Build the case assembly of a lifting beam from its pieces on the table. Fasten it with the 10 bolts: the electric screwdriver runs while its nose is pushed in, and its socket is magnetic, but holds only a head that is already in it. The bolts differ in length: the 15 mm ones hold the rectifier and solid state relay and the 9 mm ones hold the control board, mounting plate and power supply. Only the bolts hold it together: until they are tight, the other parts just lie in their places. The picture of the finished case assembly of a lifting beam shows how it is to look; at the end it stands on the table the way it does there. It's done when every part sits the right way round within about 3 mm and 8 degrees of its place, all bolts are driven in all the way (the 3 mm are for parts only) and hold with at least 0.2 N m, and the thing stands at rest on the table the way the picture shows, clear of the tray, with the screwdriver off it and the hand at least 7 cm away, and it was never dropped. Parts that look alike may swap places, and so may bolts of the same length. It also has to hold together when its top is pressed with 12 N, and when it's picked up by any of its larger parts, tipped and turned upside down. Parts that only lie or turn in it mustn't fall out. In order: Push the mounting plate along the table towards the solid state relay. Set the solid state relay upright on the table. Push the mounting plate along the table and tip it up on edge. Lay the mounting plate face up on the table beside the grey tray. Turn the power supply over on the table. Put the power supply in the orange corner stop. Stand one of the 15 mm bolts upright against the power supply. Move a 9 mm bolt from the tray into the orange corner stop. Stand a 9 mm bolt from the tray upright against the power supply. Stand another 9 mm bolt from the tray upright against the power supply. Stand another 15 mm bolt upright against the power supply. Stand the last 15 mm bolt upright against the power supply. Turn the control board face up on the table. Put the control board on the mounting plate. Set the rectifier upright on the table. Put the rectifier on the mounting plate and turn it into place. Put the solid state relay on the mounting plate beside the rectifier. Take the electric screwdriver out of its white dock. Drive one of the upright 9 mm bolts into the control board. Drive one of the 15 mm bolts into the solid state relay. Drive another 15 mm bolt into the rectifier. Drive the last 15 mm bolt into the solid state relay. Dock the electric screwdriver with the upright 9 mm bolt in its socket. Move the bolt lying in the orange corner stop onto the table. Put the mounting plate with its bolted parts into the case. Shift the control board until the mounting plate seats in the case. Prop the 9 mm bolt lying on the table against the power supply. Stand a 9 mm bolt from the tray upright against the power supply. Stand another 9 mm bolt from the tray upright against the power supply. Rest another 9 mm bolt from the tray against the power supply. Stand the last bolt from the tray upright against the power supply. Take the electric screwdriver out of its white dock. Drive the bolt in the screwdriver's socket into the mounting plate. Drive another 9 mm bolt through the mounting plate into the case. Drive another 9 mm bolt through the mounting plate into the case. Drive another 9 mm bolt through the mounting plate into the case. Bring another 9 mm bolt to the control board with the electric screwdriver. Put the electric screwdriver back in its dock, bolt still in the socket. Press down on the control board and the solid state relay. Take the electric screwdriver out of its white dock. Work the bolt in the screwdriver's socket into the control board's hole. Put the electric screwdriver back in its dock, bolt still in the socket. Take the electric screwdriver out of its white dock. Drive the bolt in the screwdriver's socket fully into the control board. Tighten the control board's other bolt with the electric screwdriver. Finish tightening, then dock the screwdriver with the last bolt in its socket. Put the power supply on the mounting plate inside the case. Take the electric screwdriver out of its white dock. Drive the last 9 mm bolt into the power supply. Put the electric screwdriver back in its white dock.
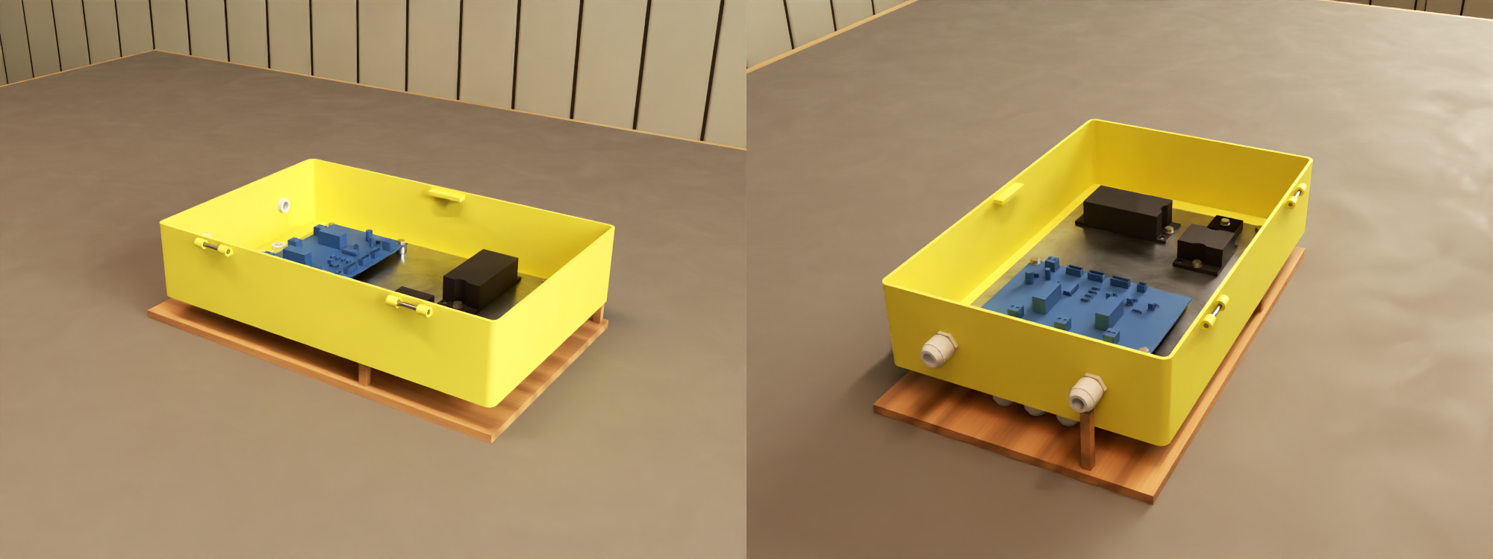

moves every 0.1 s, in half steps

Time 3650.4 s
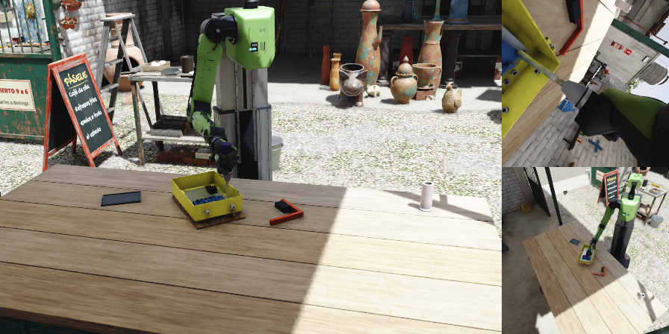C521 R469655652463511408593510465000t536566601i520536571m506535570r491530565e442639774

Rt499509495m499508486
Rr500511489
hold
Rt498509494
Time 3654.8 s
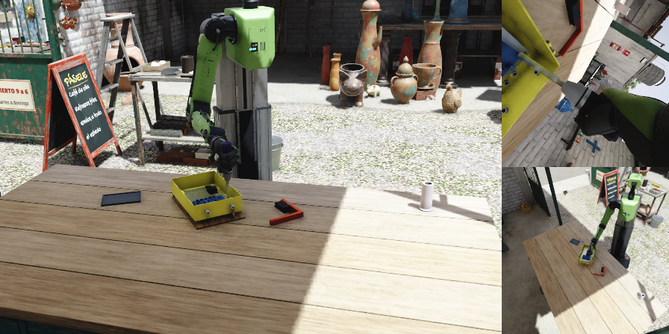C521 R469655654465510407593510466000t536565602i519536571m505534570r491530565e442639776

hold
hold
hold
hold
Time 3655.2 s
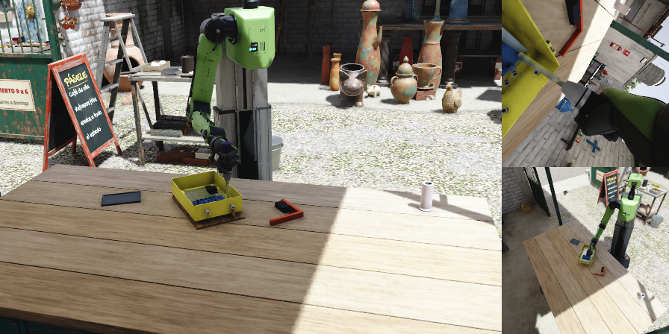C521 R469655654465510407593510466000t536566601i520536571m505534570r491530565e442639776

Rt498508495
Rr498512491
hold
hold
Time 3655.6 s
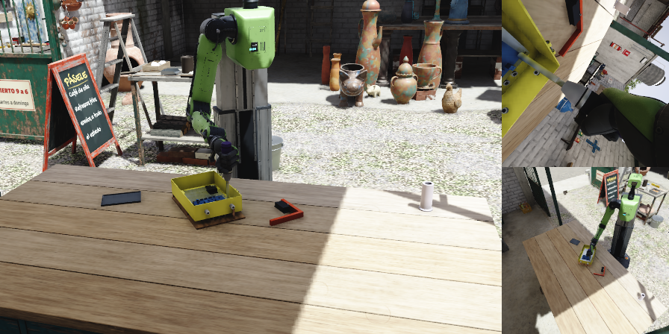C521 R469655654465510407593510466000t536566602i520536571m505534570r491530565e442639776

hold
hold
hold
hold
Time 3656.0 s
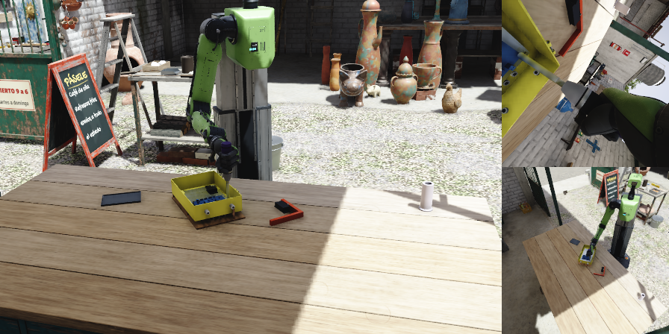C521 R469655654465510407593510466000t536566602i520536571m505534570r491530565e442639776

hold
hold
hold
Rr499512491
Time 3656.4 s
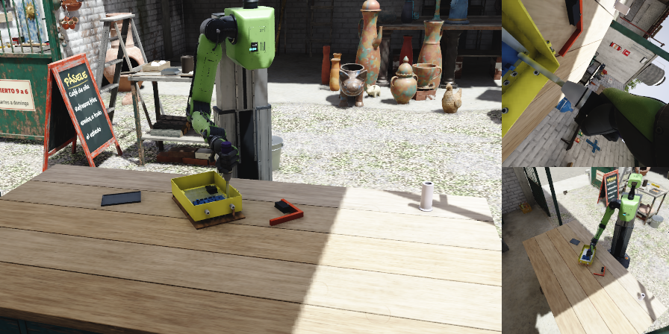C521 R469655654465510407593510466000t536566602i520536571m505534570r491530565e442639776

hold
hold
hold
hold
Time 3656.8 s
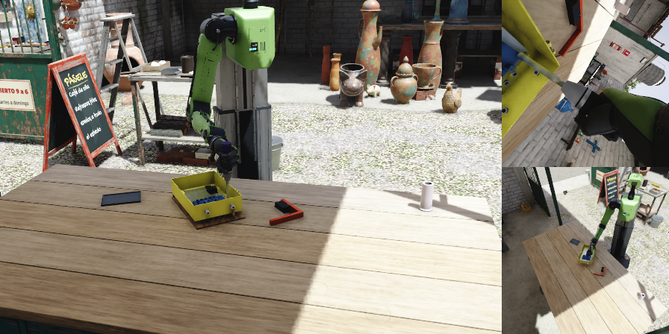C521 R469655654465510407593510466000t536566602i520536571m505534570r491530565e442639776

hold
hold
Rt498508496
hold
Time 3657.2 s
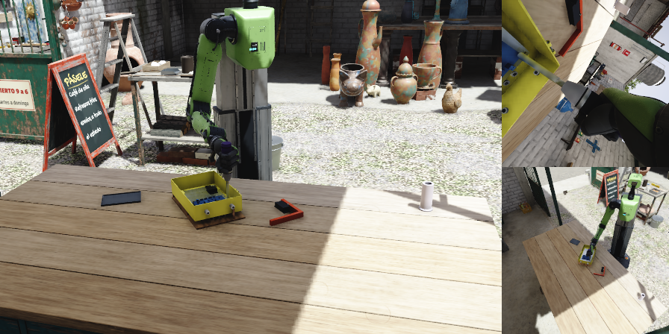C521 R469655654465510407593510466000t536566602i520536571m505534570r491530565e442639776

Rm501509487
hold
Rr500512490
hold
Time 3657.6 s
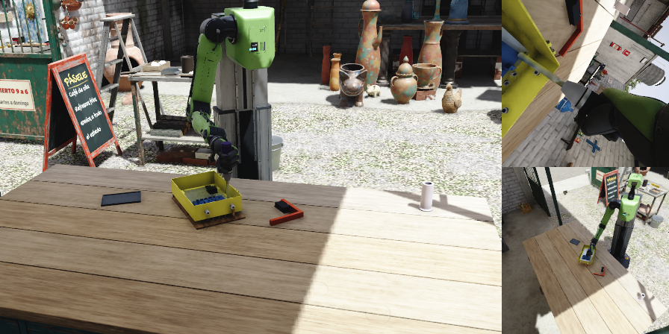C521 R469655654465510407593510466000t536565603i520536571m506534570r491530565e442639776

hold
Rt498509494
hold
Rm500509487r499512491
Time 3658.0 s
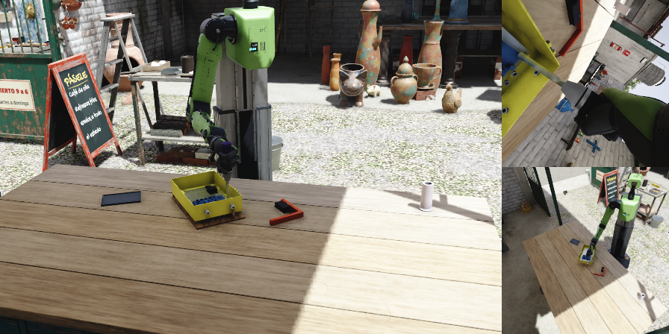C521 R469655654465510407593510466000t536565603i520536571m506534570r492530565e442639776

hold
Rr498512491
Rt497508494
hold
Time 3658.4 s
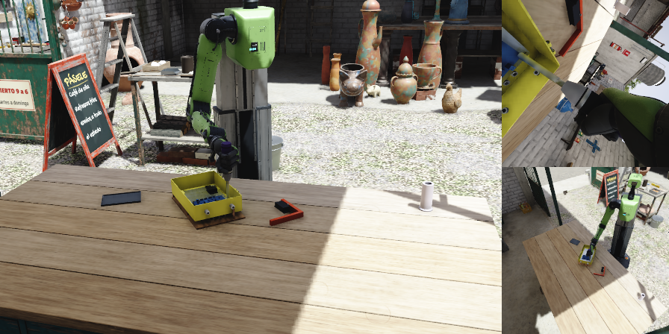C521 R469655654465510407593510466000t536565603i520536571m506534570r491530565e442639776

R502498510501498502500m500508487
R502496513496496502500
R502494514494496501500
R502492513
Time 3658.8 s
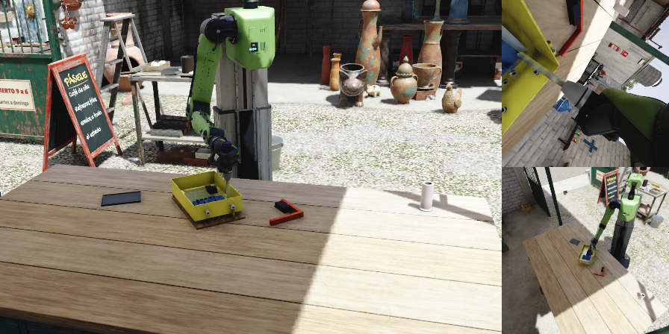C521 R470654654466507406594509467000t536566602i520536571m506534570r491530565e441639777

R500492509m499509487
R501494506500500500500
R501492506
R501490506
